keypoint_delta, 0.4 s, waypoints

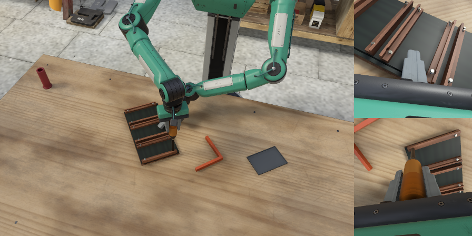R -12 933 721, 0 100 -1, -97 0 -22, 33. L -69 1092 856, -66 51 -55, -64 0 77, 0. Base. Camera 1122, 0 77 64, 100 0 0

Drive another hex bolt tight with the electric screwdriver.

R453481484491499498510500503 L501508499500506506506505499 B500500500
